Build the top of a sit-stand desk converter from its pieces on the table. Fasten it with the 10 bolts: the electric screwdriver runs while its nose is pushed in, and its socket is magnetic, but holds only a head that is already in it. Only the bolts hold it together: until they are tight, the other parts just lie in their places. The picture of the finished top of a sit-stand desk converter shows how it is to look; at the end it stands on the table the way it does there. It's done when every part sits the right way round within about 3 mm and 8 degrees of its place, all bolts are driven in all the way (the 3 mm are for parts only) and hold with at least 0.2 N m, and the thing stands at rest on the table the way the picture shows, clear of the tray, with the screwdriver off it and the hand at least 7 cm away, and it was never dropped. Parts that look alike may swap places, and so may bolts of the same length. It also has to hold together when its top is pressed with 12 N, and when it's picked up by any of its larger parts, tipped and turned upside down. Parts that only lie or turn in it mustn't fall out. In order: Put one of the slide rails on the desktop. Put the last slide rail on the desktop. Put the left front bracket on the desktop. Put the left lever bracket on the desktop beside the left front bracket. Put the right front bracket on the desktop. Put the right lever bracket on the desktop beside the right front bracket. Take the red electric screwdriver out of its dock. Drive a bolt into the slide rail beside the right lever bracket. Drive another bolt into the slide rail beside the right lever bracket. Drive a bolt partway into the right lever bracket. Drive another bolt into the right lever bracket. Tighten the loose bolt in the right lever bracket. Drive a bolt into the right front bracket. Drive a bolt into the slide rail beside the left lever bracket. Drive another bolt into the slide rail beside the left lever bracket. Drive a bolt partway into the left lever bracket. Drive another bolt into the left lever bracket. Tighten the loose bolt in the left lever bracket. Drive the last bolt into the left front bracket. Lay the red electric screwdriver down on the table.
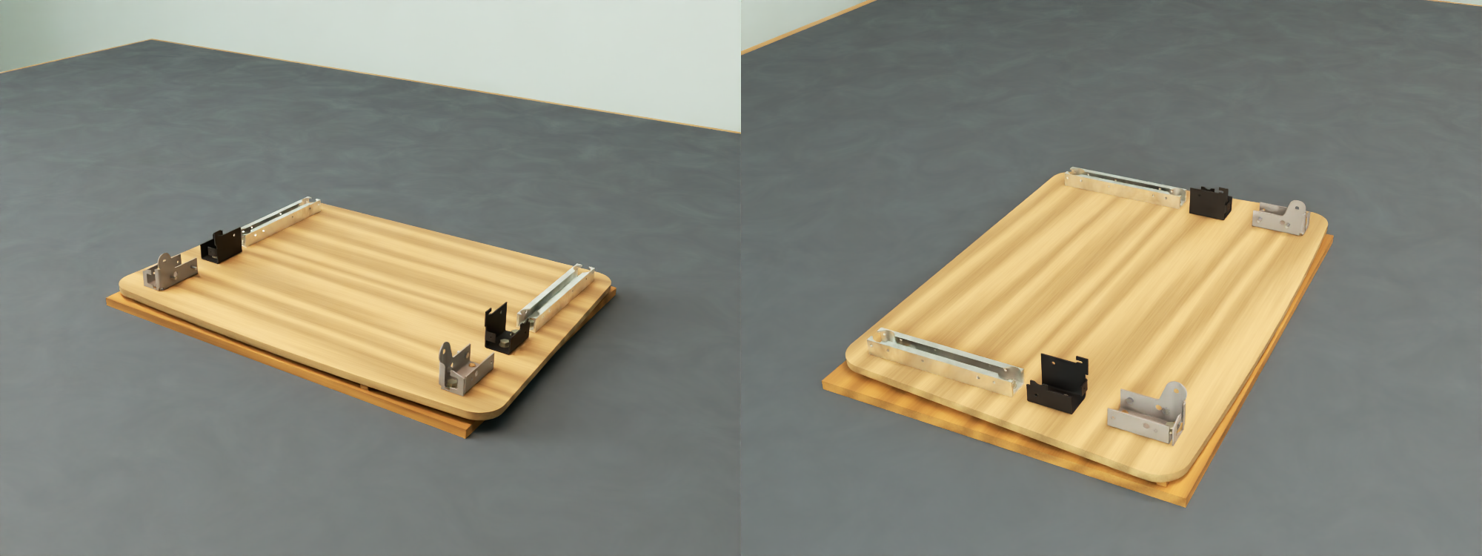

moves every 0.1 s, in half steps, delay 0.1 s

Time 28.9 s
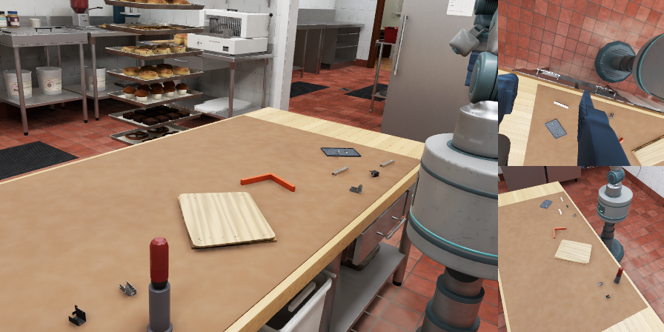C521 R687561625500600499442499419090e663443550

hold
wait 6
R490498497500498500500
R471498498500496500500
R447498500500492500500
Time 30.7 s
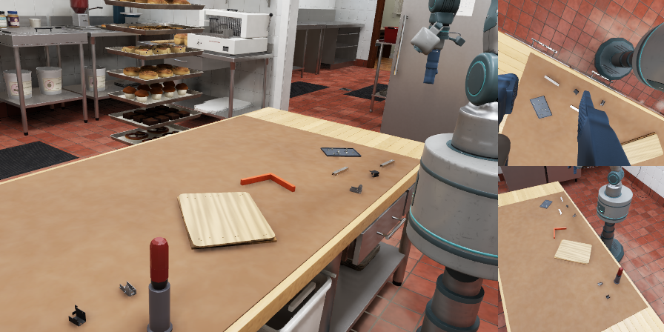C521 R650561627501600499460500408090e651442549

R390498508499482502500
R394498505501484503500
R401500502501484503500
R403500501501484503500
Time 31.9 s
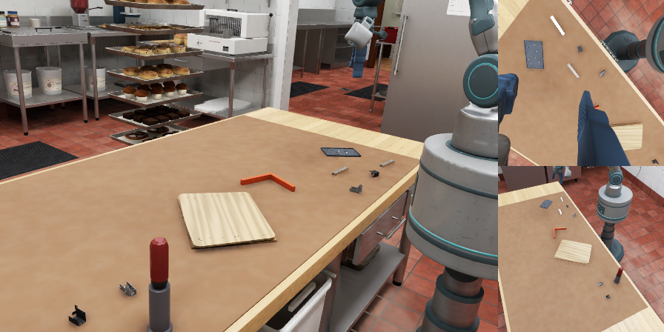C521 R592561632502600499490499400090e630449558

R500498496502500501500
hold
hold
hold
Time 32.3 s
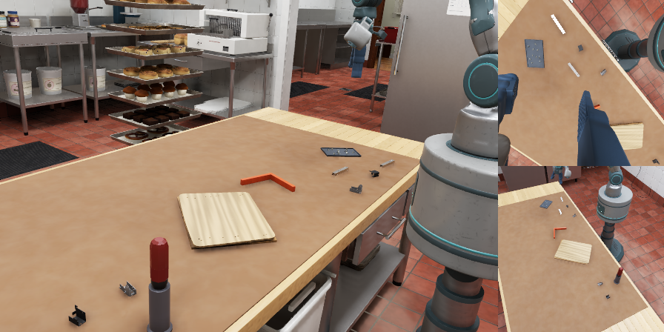C521 R592561632501600499490500400090e630448558

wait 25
R502502497
R502510497e498516503
R501520498e498528503
R499528497e499536502
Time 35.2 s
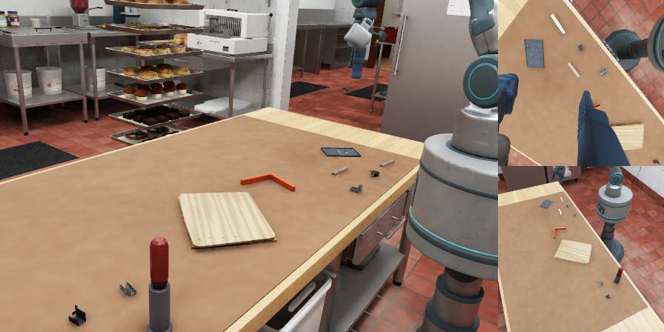C521 R592562632501600499490500400090e630449558

R499534497e499540502
R500542496e499548502
R502550497e499556502
R502558497e499564502
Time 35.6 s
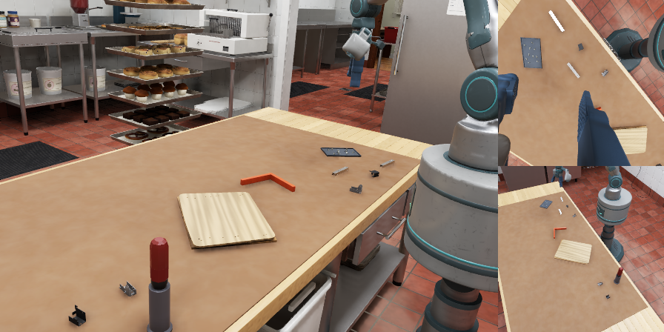C521 R592570632501600499490500400090e630458558

R499562497e499572502
R499566497e501582498
R499570497e503592495
R502574497e506602490
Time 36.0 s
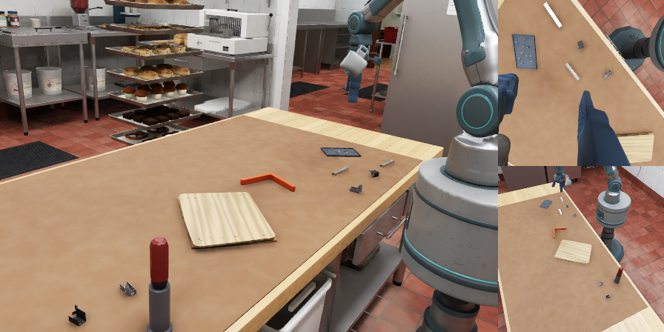C521 R592584632501600499490499400090e629469560

R502574497e509612484
R502574497e512622479
R499572497e513630473
R499572497e516638468
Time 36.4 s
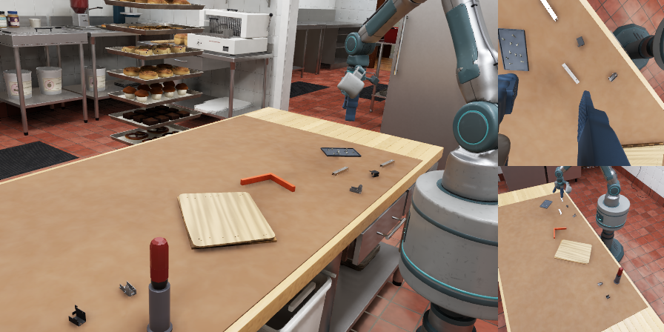C521 R592601632501600499490499400090e627480563

R499570497e519644462
R502566497e522648457
R502558497e525650452
R501552498e526650448
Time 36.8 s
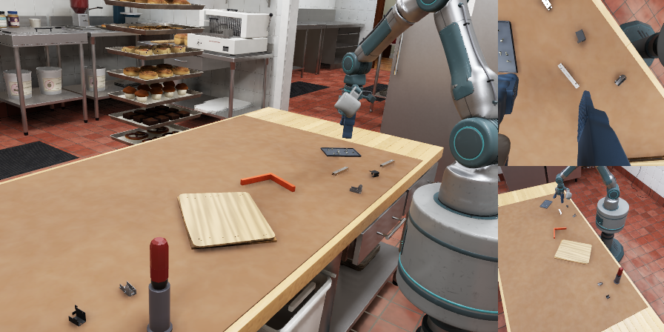C521 R592616632501600499490499400090e626492565

R501546498e528648445
R499540497e528642445
R499532497e529634443
R499522497e528624445
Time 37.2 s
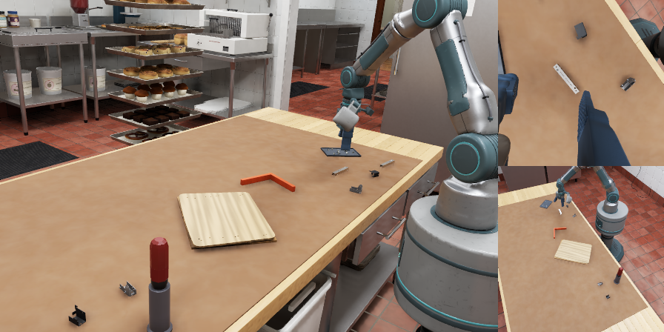C521 R592627632501600499490499400090e626502565

R501514498e526612448
Re524596454
Re521580459
Re516566468
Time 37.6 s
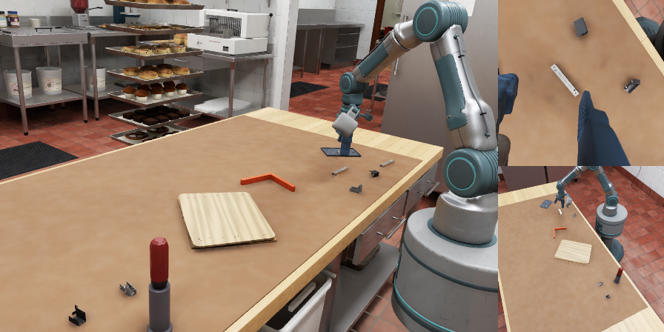C521 R592631632501600500490500400090e627510563

Re513552477
Re508538486
hold
hold
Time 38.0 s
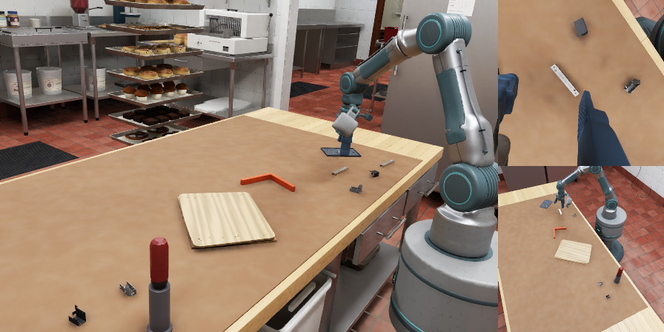C521 R592631632501600500490500400090e630518558

hold
hold
hold
hold
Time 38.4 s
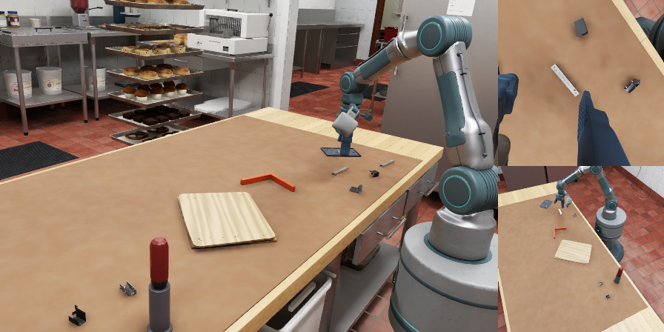C521 R592631632501600499490500400090e630518558

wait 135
R501498498500498500470
R505500498497490498500
R510502499494478494500
R513506501489462491500
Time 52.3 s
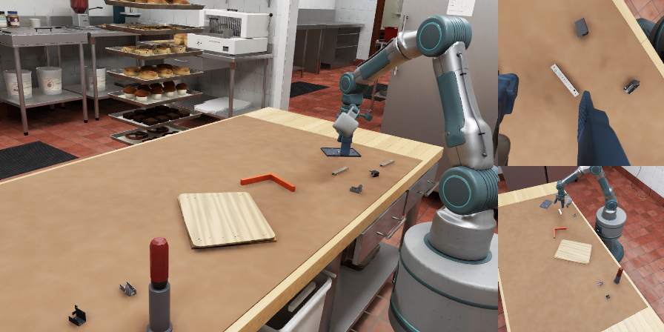C521 R592631632502600498493498400081e630519559

R519508499484448489500
R524510502480442487500
R524510502477442487500
R524510502475442488500
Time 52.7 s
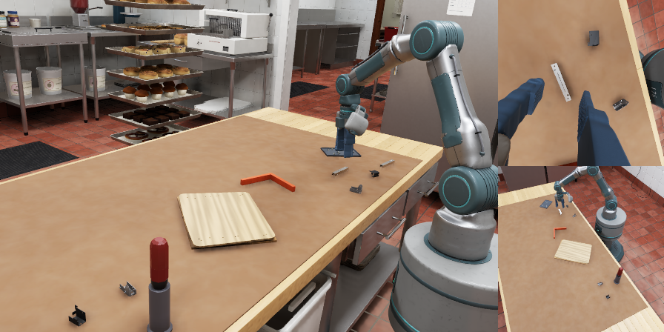C521 R596633632511599489527486405060e627523565

R525510500474444490500
R525512500477450492500
R521514500481458494500
R513514501486472497500
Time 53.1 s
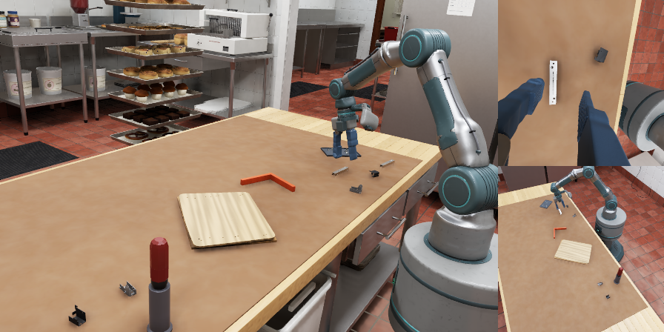C521 R601636633524594477561467428060e623529572

R505512498492486498500
hold
hold
R501498498
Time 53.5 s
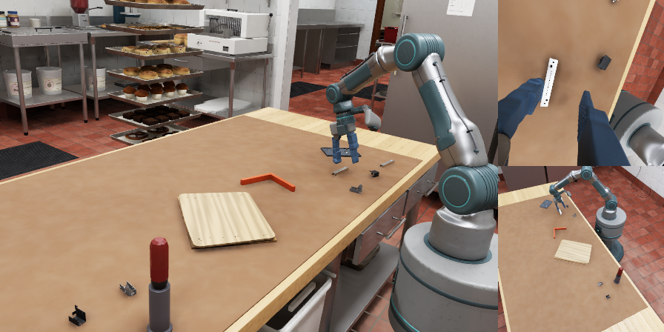C521 R603638633529592474569461439060e622531575

hold
hold
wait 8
R501504498
R498516499
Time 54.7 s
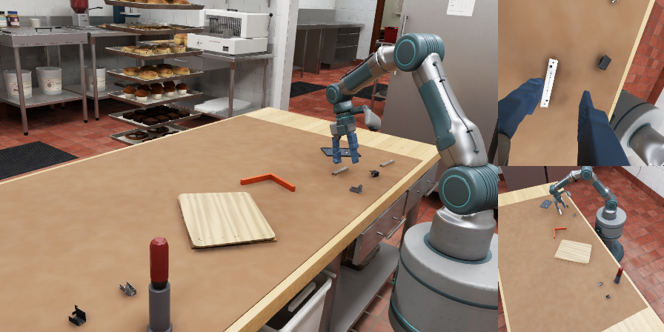C521 R603638633529592474569461439060e622531576

R498524499
R498526499
R502524497
R506520494
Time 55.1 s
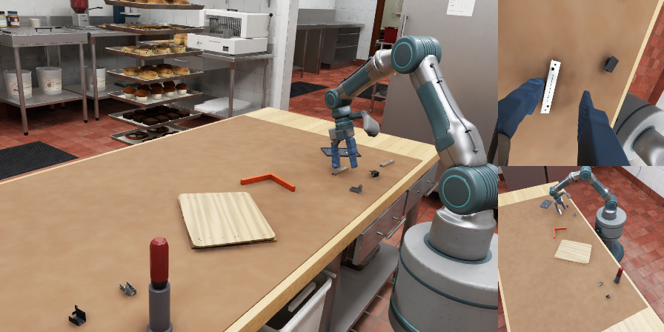C521 R603644634529592474569461439060e621533577

R507508492
R508496490
R508488490
R508488490
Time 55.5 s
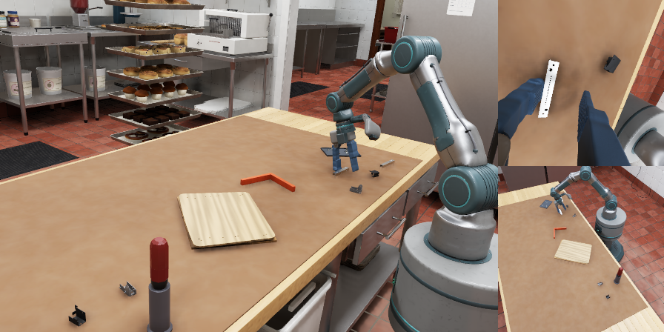C521 R604646632529592474569461439060e621533578

R509490491
R510490490
R512490491
R513492489
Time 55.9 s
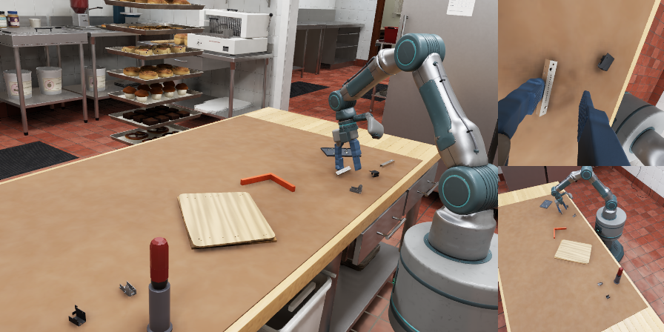C521 R606644631529592474569461439060e622531576

R510490490
R508488490
R503482495
R499478497
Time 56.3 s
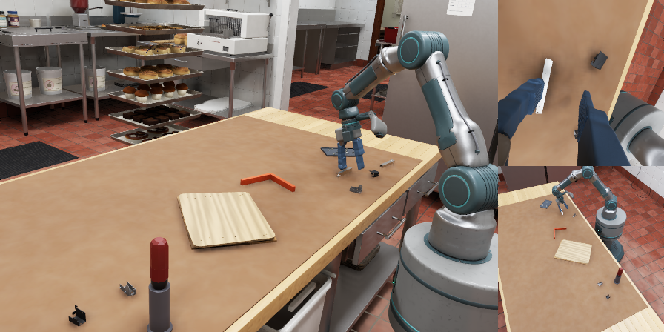C521 R608642629529592474569461439060e624530574

R497480498
hold
hold
hold
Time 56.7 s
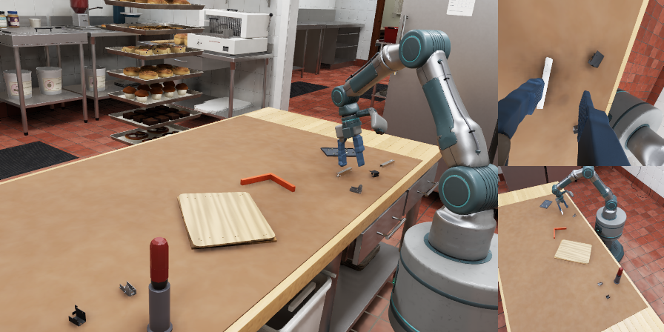C521 R607639629529592474569461439060e624529573

R501496498
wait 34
R498492499503502499500
R497484501504508500500
R494480503509522500500
R492484507515538502500
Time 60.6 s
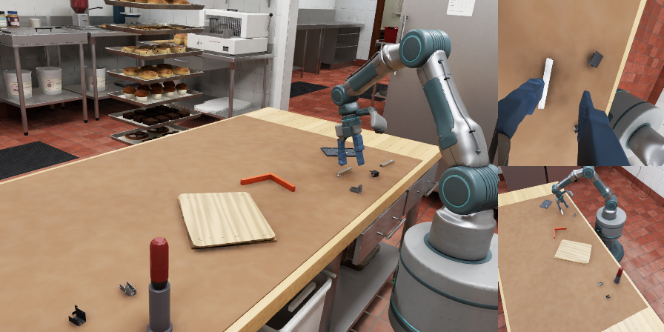C521 R607638630529593475568462437060e624528572

R486490508518552501500
R483496509519558504500
R484498512519560504500
R486498508519560504500
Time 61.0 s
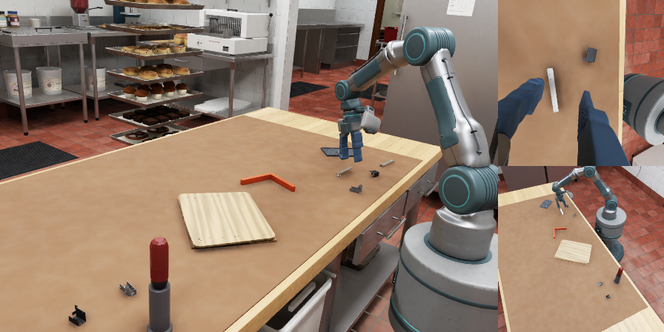C521 R604636632520596478541472413060e626526571

R486498508516562504500
R485496510515562506500
R485496510514562508500
R485498510512564507500
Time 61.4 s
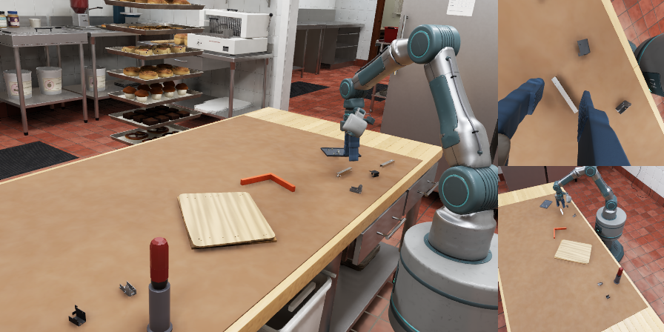C521 R601637634509598484498484401060e629525569

R485500510510564506500
R484500512510564508500
R484496512509564509500
R485496510508564511500
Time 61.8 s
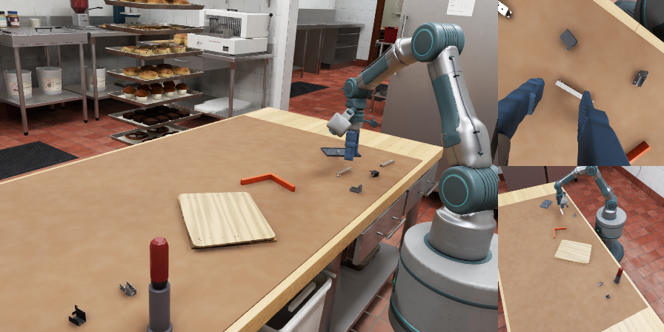C521 R598637637499600491453491412060e630523567

R485496510508564511500
R485496510506564510500
R485496510503566511500
R484496512504566514500
